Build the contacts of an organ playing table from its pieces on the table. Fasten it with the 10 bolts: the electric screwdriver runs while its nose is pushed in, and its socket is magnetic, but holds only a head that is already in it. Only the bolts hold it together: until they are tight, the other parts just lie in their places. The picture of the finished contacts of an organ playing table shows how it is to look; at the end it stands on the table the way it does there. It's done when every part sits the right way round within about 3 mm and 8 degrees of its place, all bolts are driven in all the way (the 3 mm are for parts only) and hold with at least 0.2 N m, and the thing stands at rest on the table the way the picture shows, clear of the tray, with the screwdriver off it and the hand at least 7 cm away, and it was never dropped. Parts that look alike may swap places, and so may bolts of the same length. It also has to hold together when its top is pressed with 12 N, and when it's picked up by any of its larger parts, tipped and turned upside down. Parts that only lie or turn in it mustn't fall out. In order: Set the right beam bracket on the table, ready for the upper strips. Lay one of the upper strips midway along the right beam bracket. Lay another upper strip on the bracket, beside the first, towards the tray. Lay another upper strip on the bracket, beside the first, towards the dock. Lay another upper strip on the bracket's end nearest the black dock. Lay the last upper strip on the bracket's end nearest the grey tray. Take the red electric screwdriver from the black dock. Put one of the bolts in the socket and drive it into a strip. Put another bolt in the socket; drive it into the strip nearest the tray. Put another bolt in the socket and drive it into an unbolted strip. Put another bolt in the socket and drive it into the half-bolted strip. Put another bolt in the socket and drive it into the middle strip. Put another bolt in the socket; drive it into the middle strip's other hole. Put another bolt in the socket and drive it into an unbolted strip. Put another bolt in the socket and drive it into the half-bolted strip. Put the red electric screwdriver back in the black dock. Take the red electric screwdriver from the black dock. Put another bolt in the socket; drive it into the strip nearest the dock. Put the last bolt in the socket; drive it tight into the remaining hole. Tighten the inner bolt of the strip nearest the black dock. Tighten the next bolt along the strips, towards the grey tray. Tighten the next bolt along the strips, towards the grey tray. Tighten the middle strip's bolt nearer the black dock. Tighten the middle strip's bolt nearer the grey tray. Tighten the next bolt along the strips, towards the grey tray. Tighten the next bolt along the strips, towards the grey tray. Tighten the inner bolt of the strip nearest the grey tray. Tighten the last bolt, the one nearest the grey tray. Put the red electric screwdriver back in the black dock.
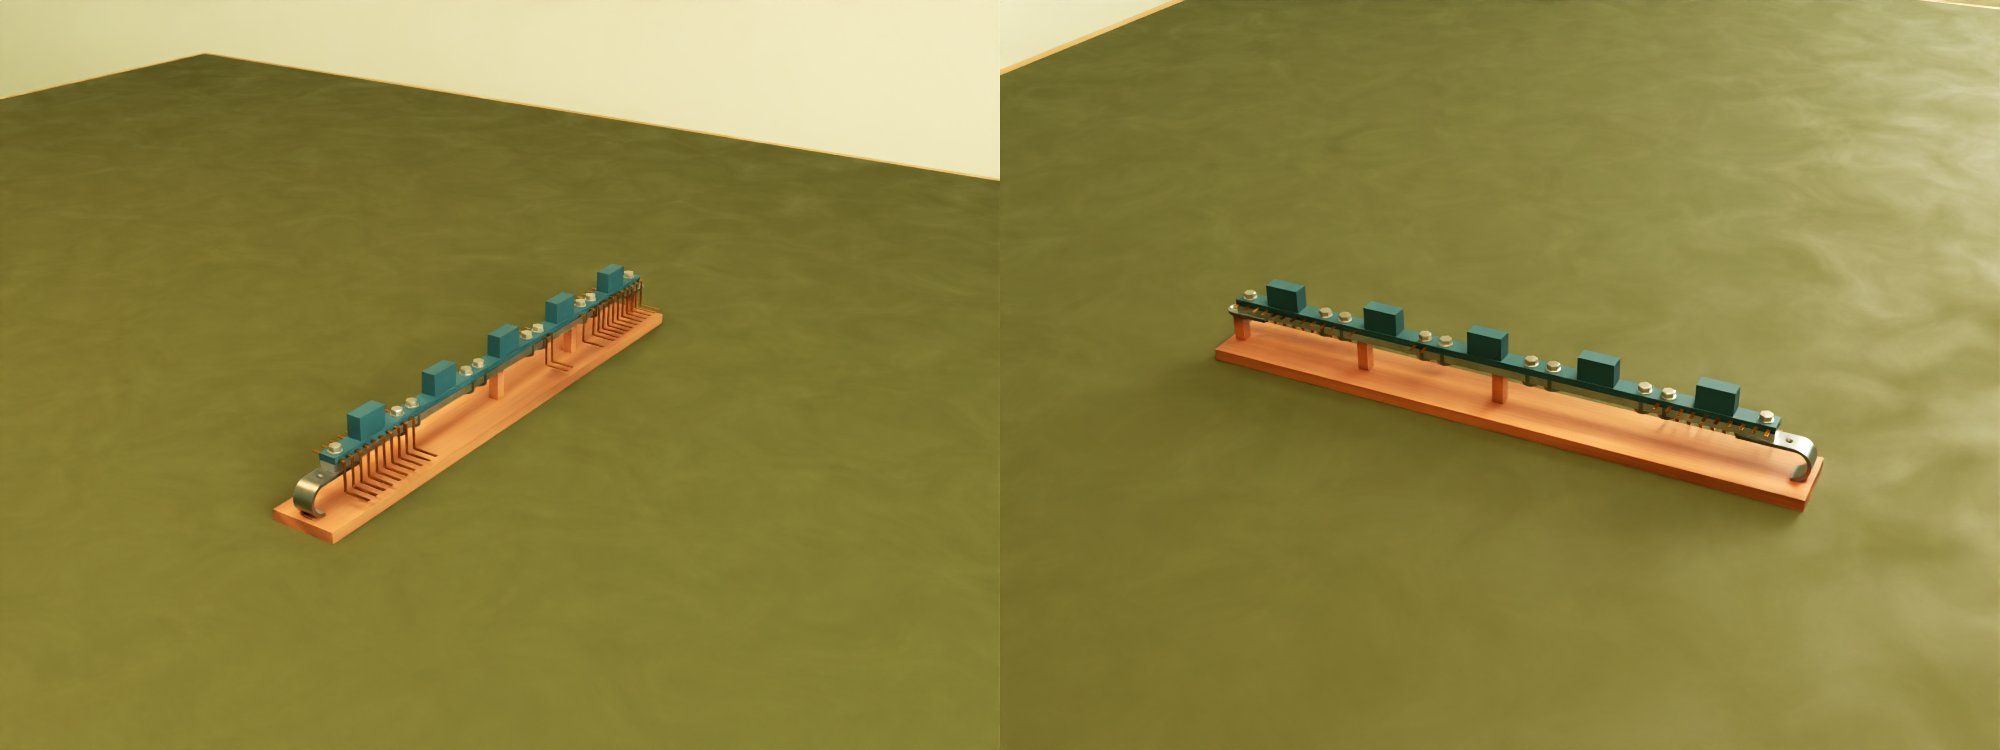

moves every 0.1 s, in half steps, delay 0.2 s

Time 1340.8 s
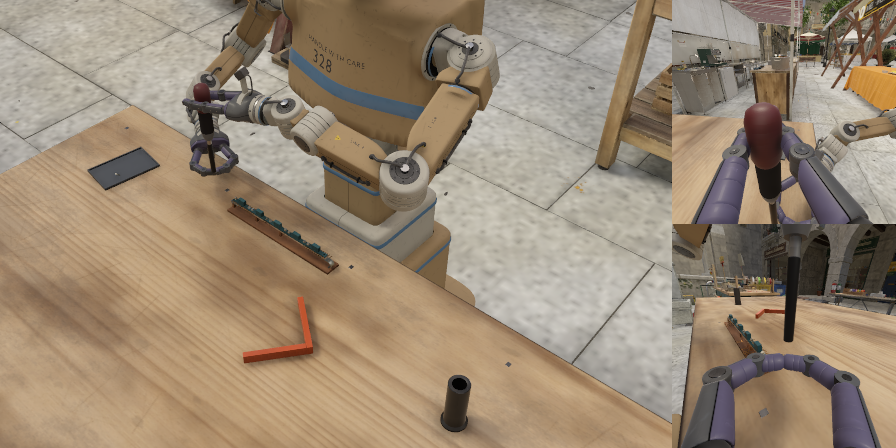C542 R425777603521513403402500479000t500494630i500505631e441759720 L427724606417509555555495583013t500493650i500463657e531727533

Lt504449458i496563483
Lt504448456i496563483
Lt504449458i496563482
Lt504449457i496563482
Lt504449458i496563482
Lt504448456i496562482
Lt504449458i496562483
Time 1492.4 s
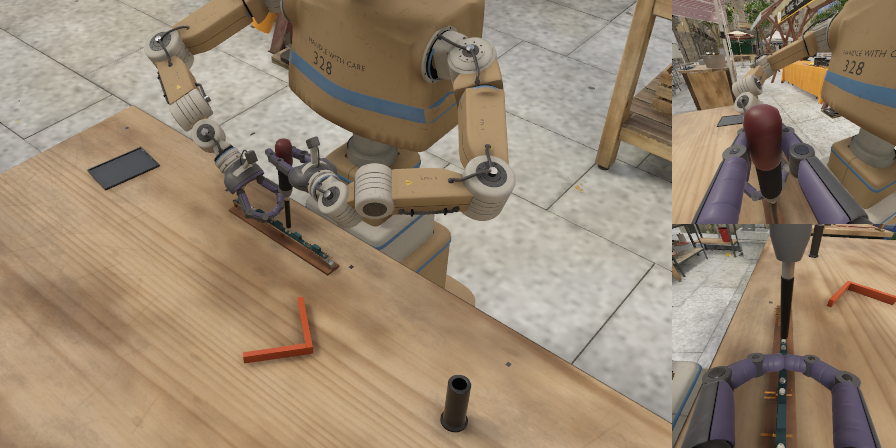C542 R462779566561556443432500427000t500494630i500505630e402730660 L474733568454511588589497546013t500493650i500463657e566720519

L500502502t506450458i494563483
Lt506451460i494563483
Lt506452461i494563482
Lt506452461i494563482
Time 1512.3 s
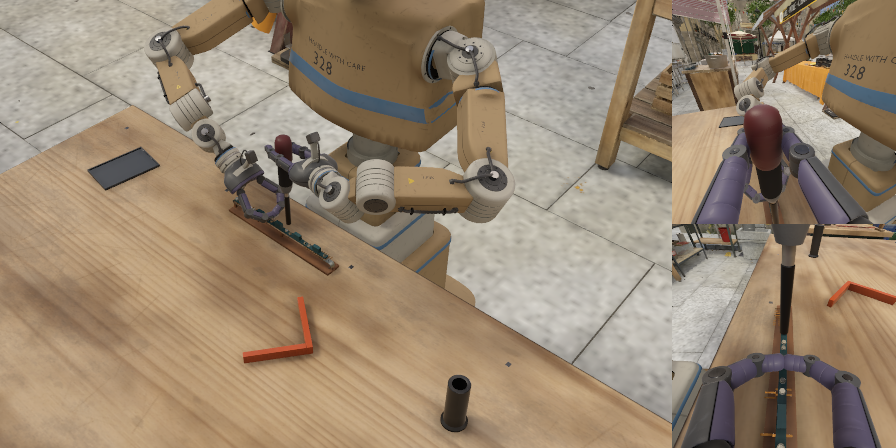C542 R462779566561556443432500427000t500494630i500505630e402730660 L474730568453511588588497547012t500492650i500463657e565722519

Lt507451460i493562483
Lt506452461i493562483
Lt507449457i493562483
Lt507451460i493562483
Lt507450458i493562483
Lt507450459i493562483
Lt507449456i493562483
Lt507450458i493562483
Lt507451460i493562483
Lt507449457i493562483
Lt507451460i493562483
Lt507452461i493562483
Lt507450458i493562483
Lt507449457i493562483
Lt507452461i493562483
Lt507450457i493562483
Lt507451460i493562483
Lt507452461i493562483
Lt507450458i493562483
Lt507452461i493562483
Lt507450459i493562483
Lt507451459i493562483
Lt507449457i493562483
Lt507449457i493562483
Lt507451460i493562483
Lt507452461i493562483
Lt507449457i493562483
Lt507452461i493562483
Lt507450459i493562483
Lt507451459i493562483
Lt507449457i493562483
Lt507449457i493562483
Lt507451460i493562483
Lt507452461i493562483
Lt507449457i493562483
Lt507451460i493562483
Lt507449457i493562483
Lt507450458i493562483
Lt507451460i493562483
Lt507449457i493562483
Lt507451460i493562483
Lt507449457i493562483
Lt507450458i493562483
Lt507451460i493562483
Lt507449456i493562483
Lt507450459i493562483
Lt507452461i493562483
Lt507449457i493562483
Lt507449458i493562483
Lt507451460i493562483
Lt507451461i493562483
Lt507451461i493562483
Lt507452461i493562483
Lt507451460i493562483
Lt507451461i493562483
Lt507450458i493562483
Lt507449457i493562483
Lt507451461i493562483
Lt507452461i493562483
Lt507449457i493562483
Lt507450458i493562483
Lt507451460i493562483
Lt507449456i493562483
Lt507450457i493562483
Lt507452461i493562483
Lt507450459i493562483
Lt507450458i493562483
Lt507449457i493562483
Lt507448456i493562483
Lt507450459i493562483
Lt507449457i493562483
Lt507450459i493562483
Lt507450459i493562483
Lt507451460i493562483
Lt507449456i493562483
Lt507450459i493562483
Lt507451459i493562483
Lt507450458i493562483
Lt507450459i493562483
Lt507452461i493562483
L501496504498498500500t507449457i493562483
L499496504498494500500t507450459i493562483
L497496507498488498500t507451459i493562483
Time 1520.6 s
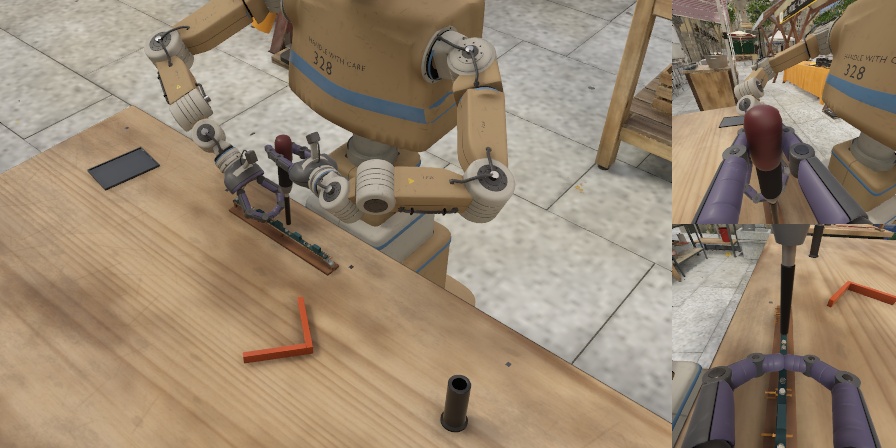C542 R462779566561556443432500427000t500494630i500505630e402730660 L474730568453511588588497547013t500492650i500463657e565722519

L496494509498480498500t507452461i493562483
L494494511496474499500t507449457i493562483
L493496514498468500500t507452462i493562483
L490496512500468502500t507450458i493562483
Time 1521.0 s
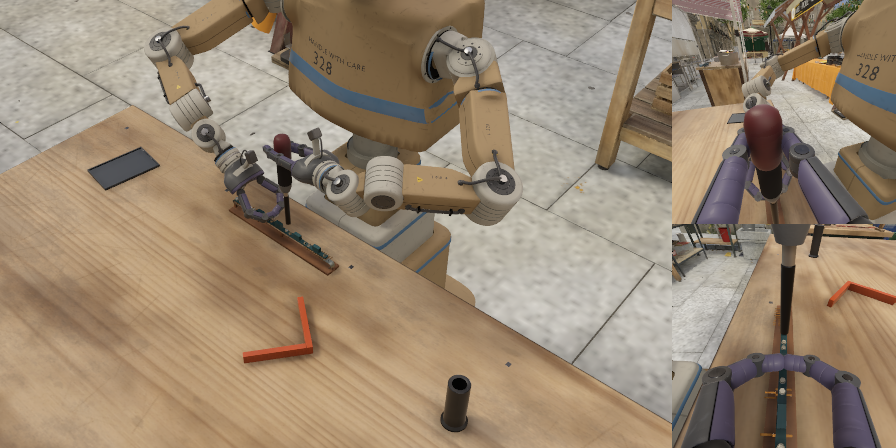C542 R462779566561556443432500427000t500494630i500505630e402730660 L473730569444513582582497556012t500492650i500463657e569724520

L492496512502472502500t507449457i493562483
L494494509502478502500t507450458i493562483
L498496509500486502500t507450458i493562483
L499496504500492502500t507452461i493562483
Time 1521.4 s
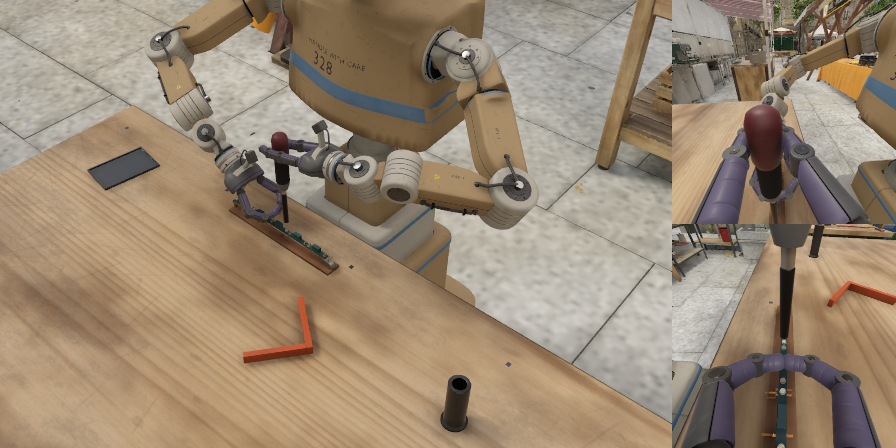C542 R462779566561556443432500427000t500494630i500505630e402730660 L470730570429512569569496572013t500492650i500463657e577729523

Lt507450458i493562483
Lt507450458i493562483
Lt507452461i493562483
Lt507450459i493562483
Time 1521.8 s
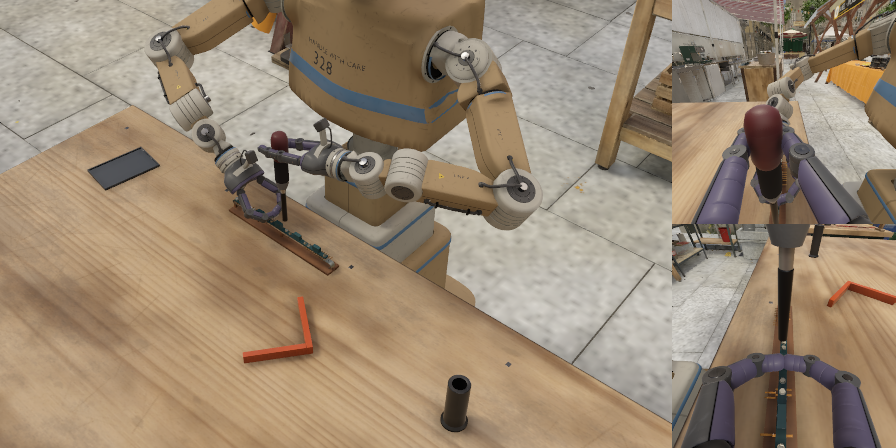C542 R462779566561556443432500427000t500494630i500505630e403730660 L470730571425511565565497576013t500492650i500463657e579731524

Lt507451459i493562483
Lt507449457i493562483
Lt507449457i493562483
Lt507451460i493562483
Lt507452461i493562483
Lt507449457i493562483
Lt507451460i493562483
Lt507449457i493562483
Lt507450458i493562483
Lt507451460i493562483
Lt507449457i493562483
Lt507451460i493562483
Lt507449457i493562483
Lt507450458i493562483
Lt507451460i493562483
Lt507449456i493562483
Lt507450459i493562483
Lt507452461i493562483
Lt507449457i493562483
Lt507449458i493562483
Lt507451460i493562483
Lt507451461i493562483
Lt507451461i493562483
Lt507452461i493562483
Lt507451460i493562483
Lt507451461i493562483
Lt507450458i493562483
Lt507449457i493562483
Lt507451461i493562483
Lt507452461i493562483
Lt507449457i493562483
Lt507450458i493562483
Lt507451460i493562483
Lt507449456i493562483
Lt507450457i493562483
Lt507452461i493562483
Lt507451459i493562483
Lt507450458i493562483
L501498504t507450458i493562483
L502502502t507451460i493562483
L502508502t507452461i493562483
L502512500498502500500t507449457i493562483
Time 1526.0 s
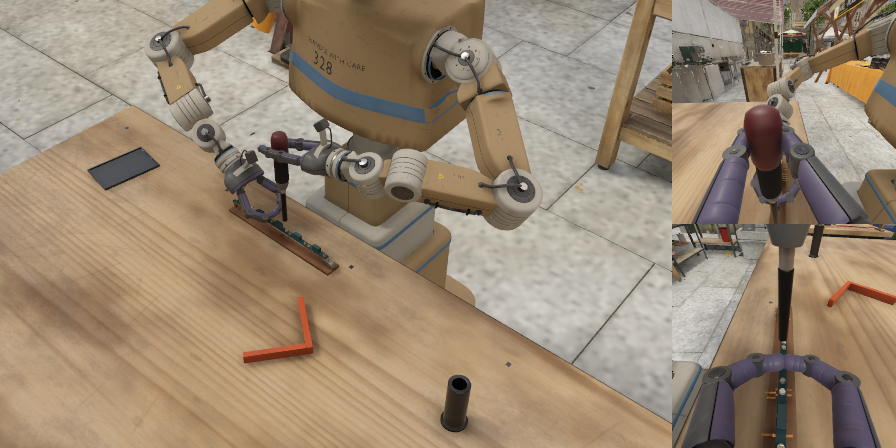C542 R462779566561556443432500427000t500494630i500505630e402730660 L470730571425511565565497576013t500492650i500463657e579731524

L502514500t507452461i493562483
L502516500500502500500t507450459i493562483
L502514500500502500500t507451460i493562483
L502506502t507449457i493562483
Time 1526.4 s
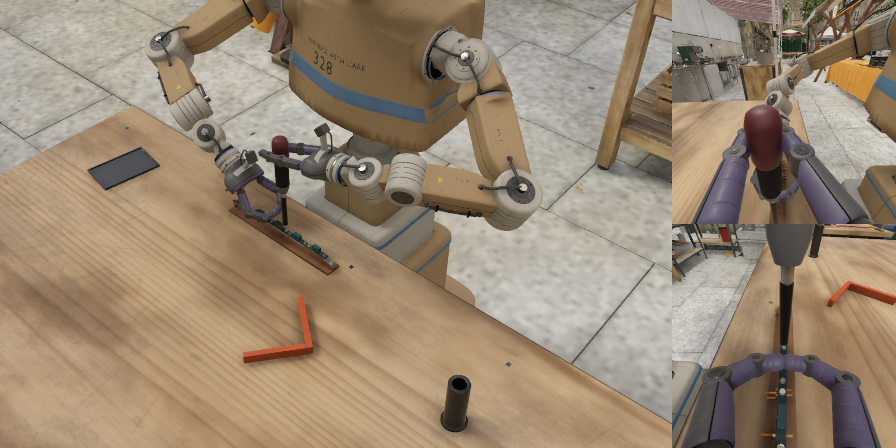C542 R462779566561556443432500427000t500494630i500505630e402730660 L470733570426511566566497575013t500492650i500463657e580732524

L502502502t507450459i493562483
Lt507449457i493562483
Lt507451460i493562483
Lt507451460i493562483
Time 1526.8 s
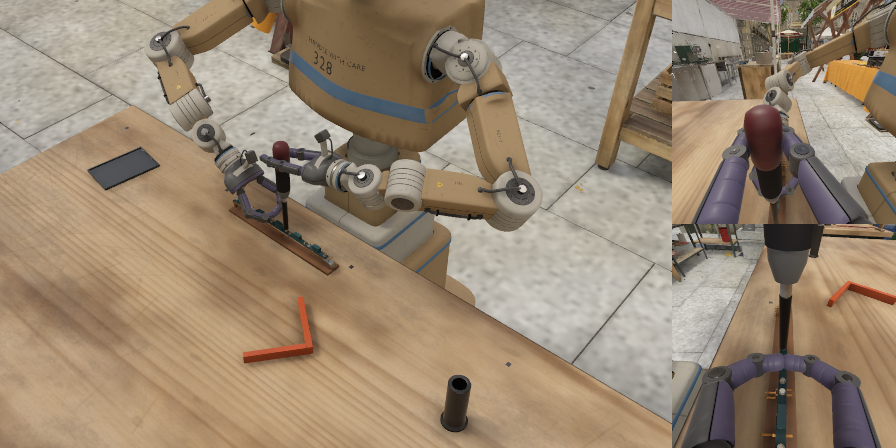C542 R462779566561556443432500427000t500494630i500505630e402730660 L470736570426511567567497574013t500492650i500463657e580733524

Lt507449456i493562483
Lt507451459i493562483
L501496504t507452461i493562483
Lt507450458i493562483
Lt507452461i493562483
Lt507450458i493562483
Lt507451460i493562483
Lt507449456i493562483
Lt507450458i493562483
L500496502t507452461i493562483
Lt507450458i493562483
Lt507452461i493562483
Lt507449456i493562483
Lt507450457i493562483
Lt507452461i493562483
Lt507451459i493562483
Lt507450458i493562483
L498498500t507453462i493562483
L498500500t507450458i493562483
L500502502t507452461i493562483
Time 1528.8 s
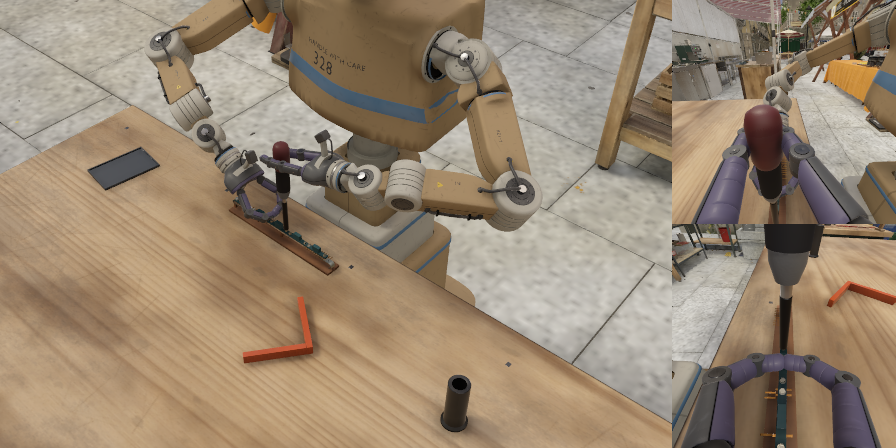C542 R462779566561556443432500427000t500494630i500505630e402730660 L470736570426511567567497574012t500492650i500463657e580733524

Lt507450459i493562483
L503500503t507451459i493562483
Lt507449457i493562483
Lt507449456i493562483
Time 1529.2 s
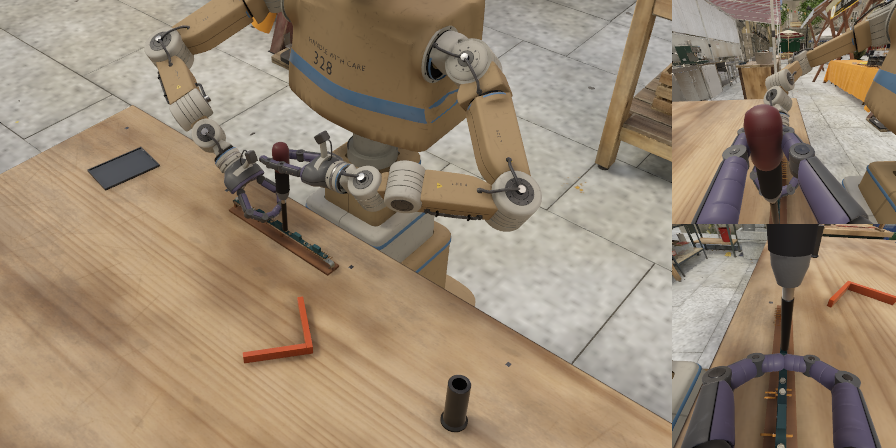C542 R462779566561556443432500427000t500494630i500505630e403730660 L470736570426511567567497574013t500492650i500463657e580733525

Lt507451460i493562483
Lt507452461i493562483
Lt507450458i493562483
Lt507451460i493562483
Lt507449456i493562483
Lt507449457i493562483
Lt507452461i493562483
Lt507450458i493562483
Lt507451460i493562483
Lt507449456i493562483
Lt507449457i493562483
Lt507452461i493562483
Lt507450459i493562483
Lt507451459i493562483
Lt507450458i493562483
Lt507449457i493562483
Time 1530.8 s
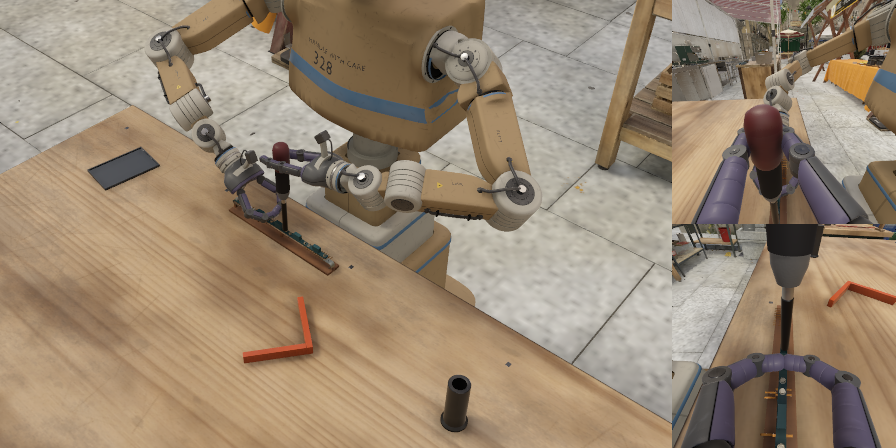C542 R462779566561556443432500427000t500494630i500505630e403730660 L470736570426511567567497574012t500492650i500463657e580733525

Lt507452461i493562483
Lt507450458i493562483
Lt507450459i493562483
L501500504500492500500t507452461i493562483
L501500506500482500500t507449457i493562483
L503498505500490500500t507450459i493562483
L504498501500510500500t507451459i493562483
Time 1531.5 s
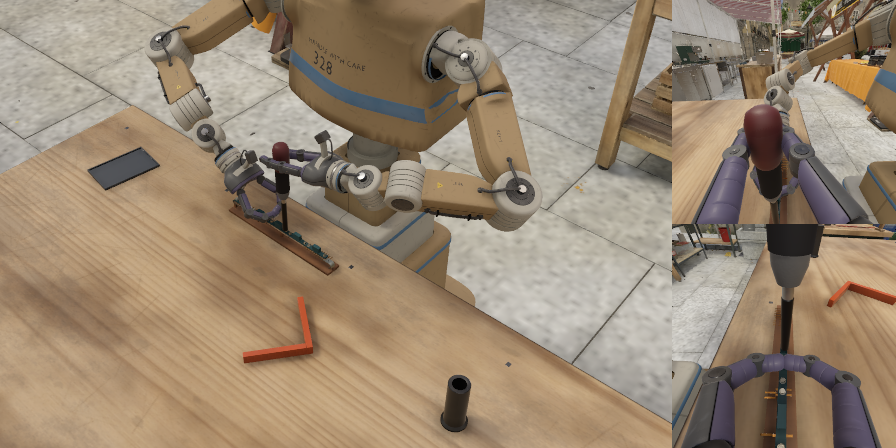C542 R462779566561556443432500427000t500494630i500505630e403730660 L470736570425511565565498576013t500493650i500463657e580733525

L504500499502524500500t507452461i493562483
L504500499502528498500t507449457i493562483
L502498502500512498500t507452462i493562483
L499498506500490500500t507450458i493562483
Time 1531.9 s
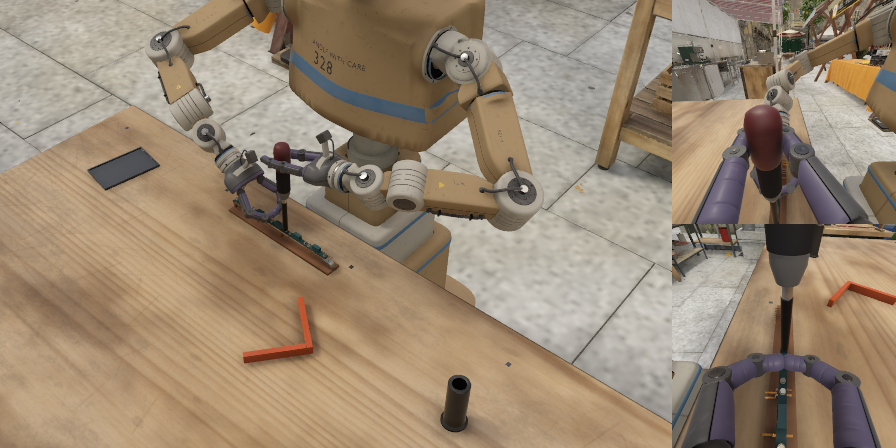C542 R462779566561556443432500427000t500494630i500505630e403730660 L471736570427511568568498574012t500492650i500463657e580733525

L501498506500484500500t507449457i493562483
Lt507450459i493562483
Lt507450459i493562483
Lt507449456i493562483
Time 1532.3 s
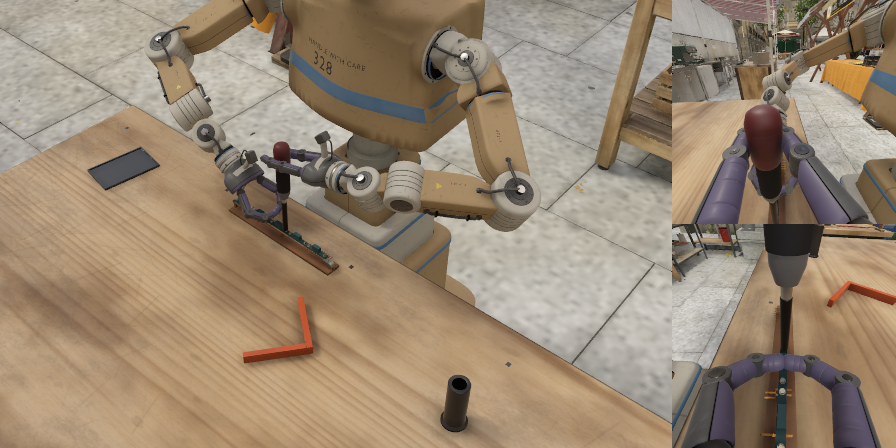C542 R462779566561556443432500427000t500494630i500505630e403730660 L471736570427511568568497574013t500492650i500463657e580733525

Lt507449458i493562483
Lt507450458i493562483
Lt507452461i493562483
Lt507451460i493562483
L500496502t507449456i493562483
L500494502t507450458i493562483
L500492502t507452461i493562483
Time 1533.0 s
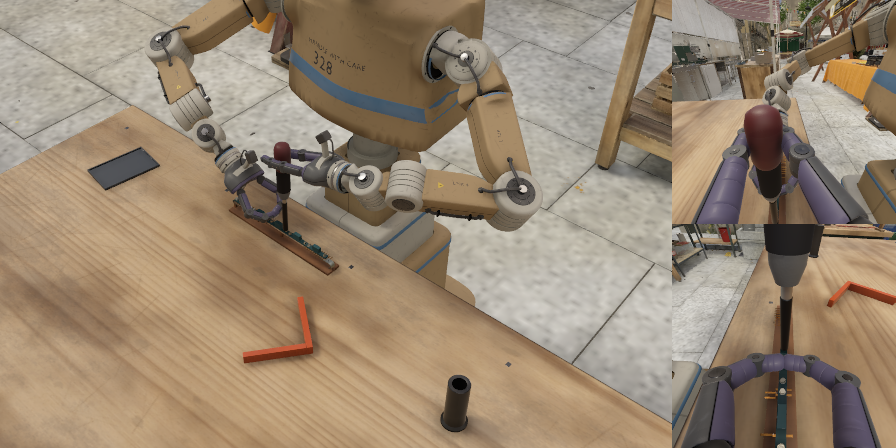C542 R462779566561556443432500427000t500494630i500505630e403730660 L471736570427511567567497574012t500492650i500463657e580733525

Lt507450459i493562483
L501492504t507451459i493562483
Lt507449457i493562483
Lt507449456i493562483
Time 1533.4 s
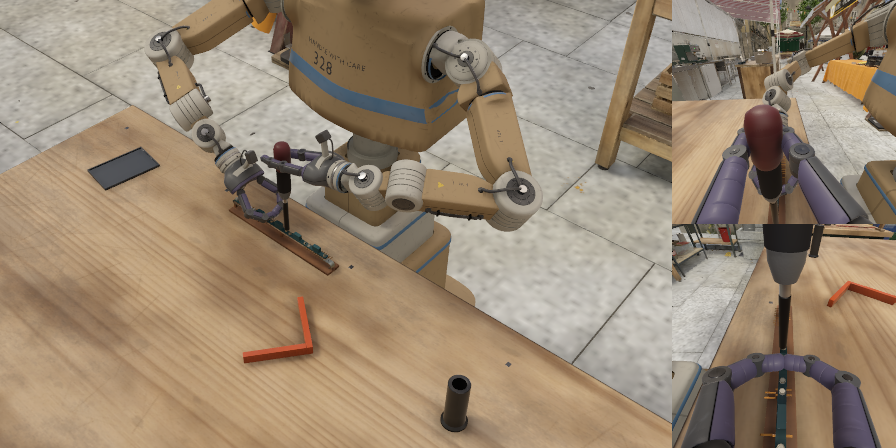C542 R462779566561556443432500427000t500494630i500505630e403730660 L471736570427511567567497574013t500492650i500463657e580733525

Lt507451460i493562483
Lt507452461i493562483
Lt507450458i493562483
Lt507451460i493562483
Lt507449456i493562483
Lt507449457i493562483
Lt507452461i493562483
Lt507450458i493562483
Lt507451460i493562483
Lt507449456i493562483
Lt507449457i493562483
Lt507452461i493562483
Lt507450459i493562483
Lt507451459i493562483
Lt507450458i493562483
Lt507449457i493562483
Lt507452461i493562483
Lt507450458i493562483
Lt507450459i493562483
L498498502t507452461i493562483
Lt507449457i493562483
Lt507450459i493562483
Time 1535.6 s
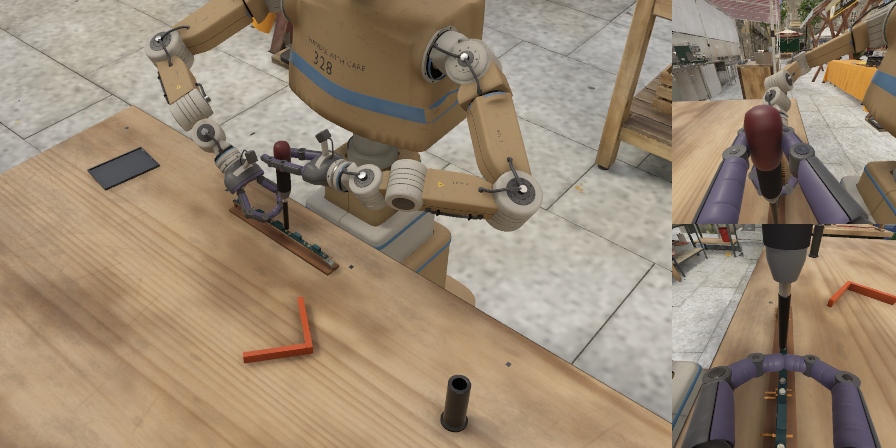C542 R462779566561556443432500427000t500494630i500505630e402730660 L471735570427511567567497574013t500492650i500463657e580733525

Lt507451459i493562483
Lt507452461i493562483
Lt507449457i493562483
Lt507452462i493562483
Lt507450458i493562483
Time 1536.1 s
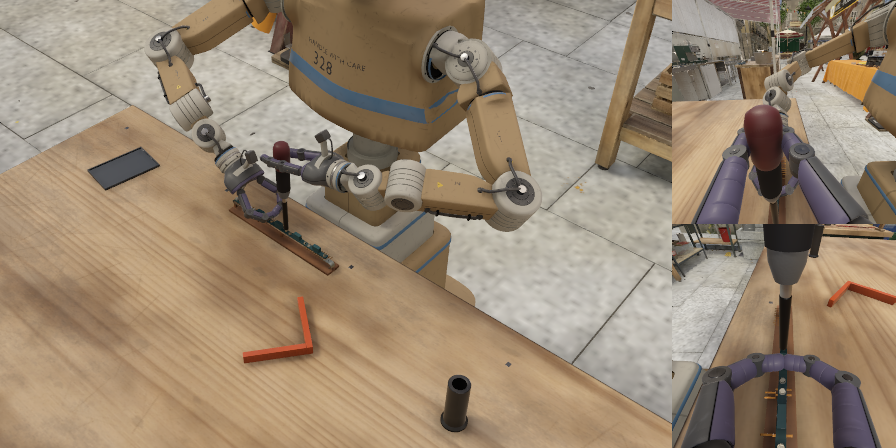C542 R462779566561556443432500427000t500494630i500505630e402730660 L470736570427511567567497574013t500492650i500463657e580733525

Lt507449457i493562483
L500496502t507450459i493562483
Lt507450459i493562483
Lt507449456i493562483
Lt507449458i493562483
Lt507450459i493562483
Lt507449456i493562483
Lt507449457i493562483
Lt507449457i493562483
Lt507452461i493562483
Lt507450458i493562483
Lt507450459i493562483
Lt507452461i493562483
Lt507449457i493562483
Lt507450459i493562483
L502500502t507451459i493562483
L502504502t507452461i493562483
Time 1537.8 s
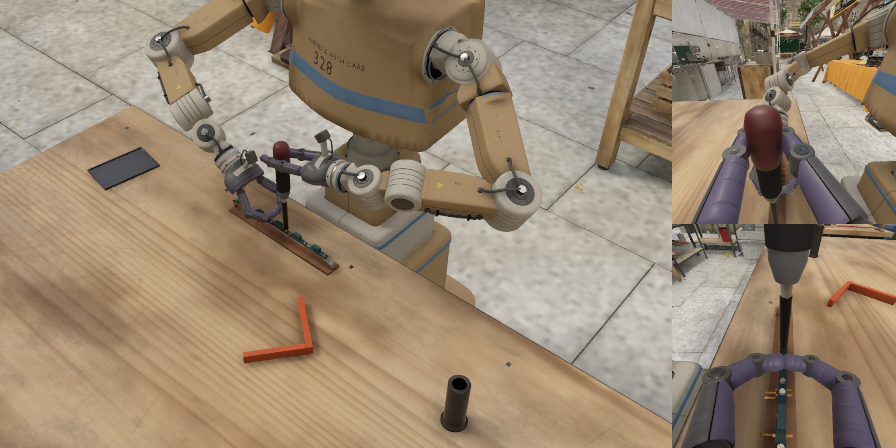C542 R462779566561556443432500427000t500494630i500505630e402730660 L470736570427511567567497574013t500492650i500463657e580733525

L500502502t507449457i493562483
L499498504t507452462i493562483
Lt507450458i493562483
Lt507449457i493562483
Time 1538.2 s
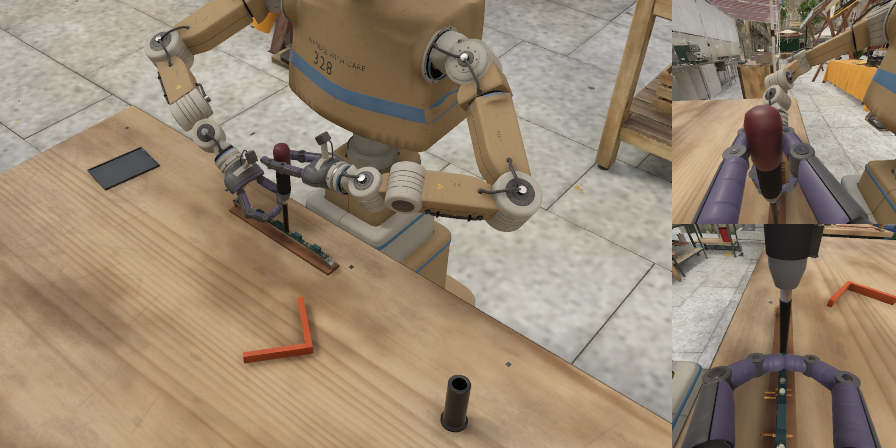C542 R462779566561556443432500427000t500494630i500505630e402730660 L470737570427511567567497574013t500492650i500463657e580733525

Lt507450459i493562483
Lt507450459i493562483
Lt507449456i493562483
Lt507449458i493562483
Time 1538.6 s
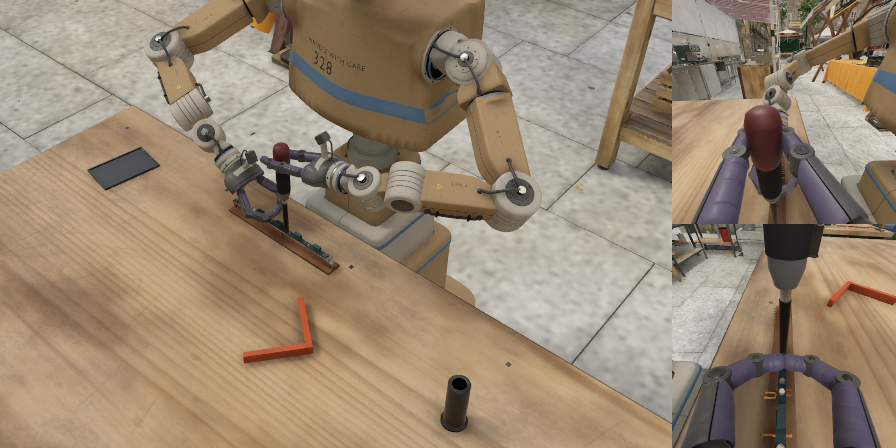C542 R462779566561556443432500427000t500494630i500505630e402730660 L470736570427511567567497574013t500492650i500463657e580733525

Lt507450459i493562483
L500498502t507449456i493562483
L502504502t507449457i493562483
L503512503t507449457i493562483
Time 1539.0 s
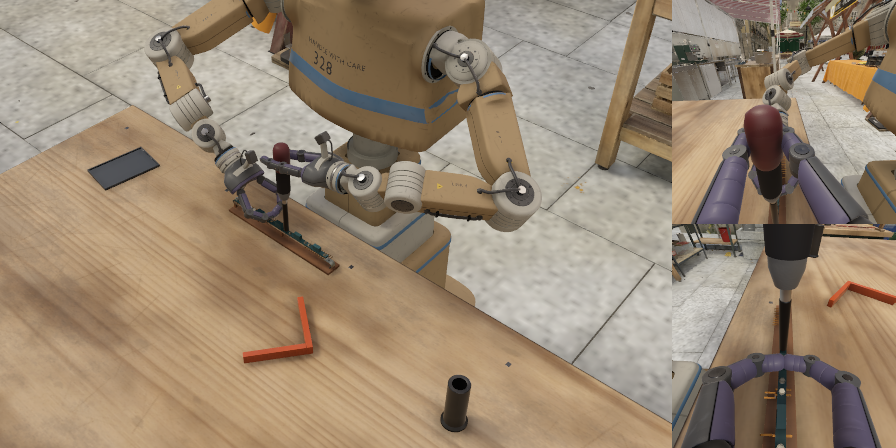C542 R462779566561556443432500427000t500494630i500505630e402730660 L470736570427511567567497574013t500493650i500463657e580733525

L503516503t507452461i493562483
L500516502t507450458i493562483
Lt507450459i493562483
Lt507452461i493562483
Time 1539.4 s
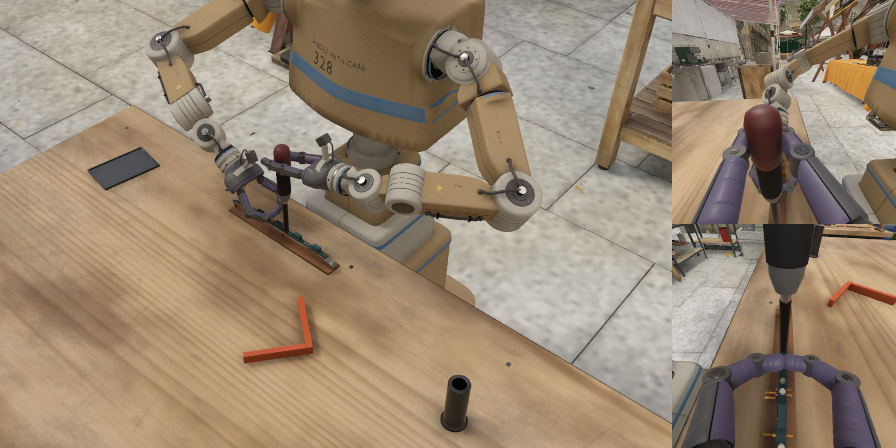C542 R462779566561556443432500427000t500494630i500505630e403730660 L470738570426510567567498574012t500492650i500463657e580734525

Lt507449457i493562483
Lt507450459i493562483
Lt507451459i493562483
Lt507449458i493562483
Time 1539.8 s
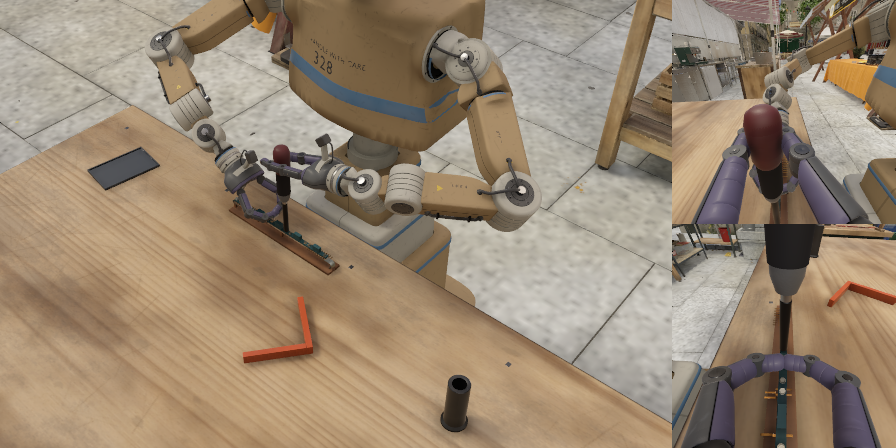C542 R462779566561556443432500427000t500494630i500505630e403730660 L470738570426511567567498574013t500492650i500463657e580734525

Lt507450458i493562483
Lt507452461i493562483
Lt507451461i493562483
Lt507449456i493562483
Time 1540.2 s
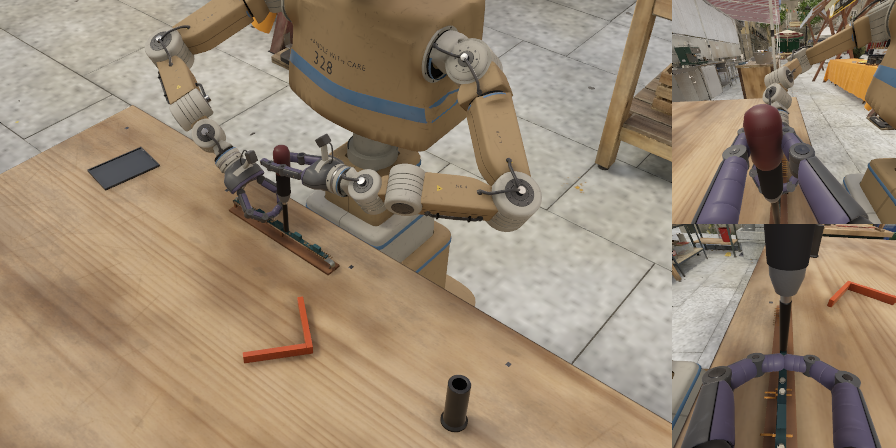C542 R462779566561556443432500427000t500494630i500505630e403730660 L470738570426511567567498574013t500492650i500463657e580734525

Lt507450459i493562483
Lt507451460i493562483
Lt507449456i493562483
Lt507449457i493562483
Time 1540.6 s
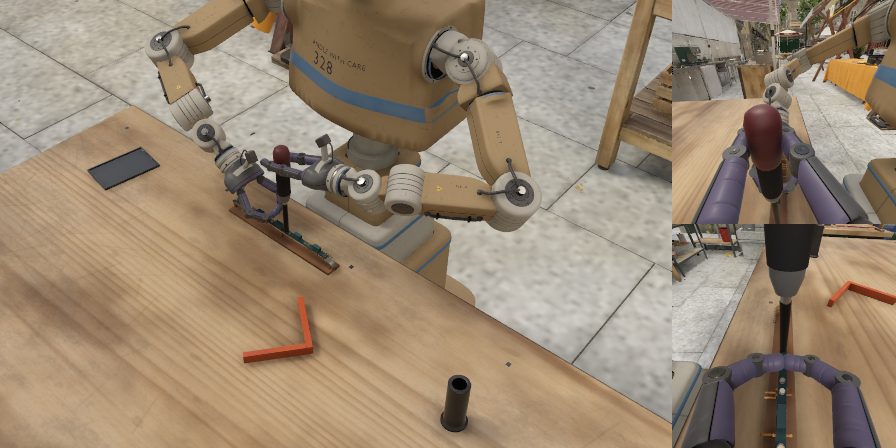C542 R462779566561556443432500427000t500494630i500505630e403730660 L470738570426511567567498574013t500492650i500463657e580734525

Lt507452461i493562483
Lt507450459i493562483
Lt507451459i493562483
Lt507449457i493562483
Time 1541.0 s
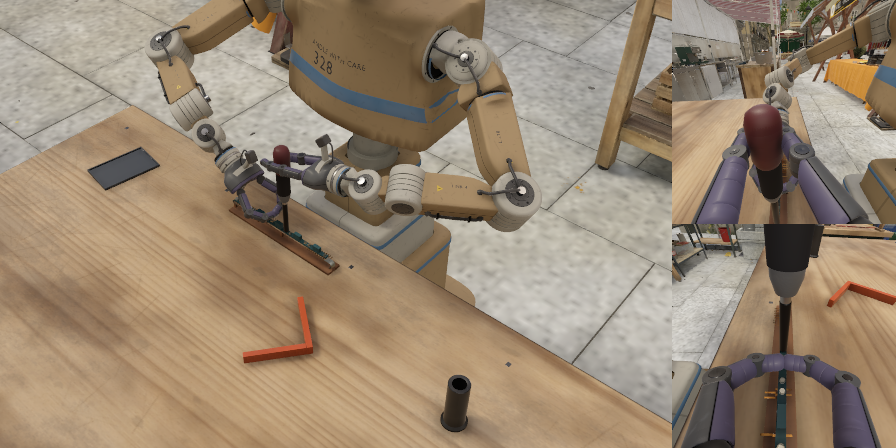C542 R462779566561556443432500427000t500494630i500505630e403730660 L470738570426511567567498574013t500492650i500463657e580734525

Lt507450458i493562483
Lt507452461i493562483
Lt507450459i493562483
Lt507451459i493562483
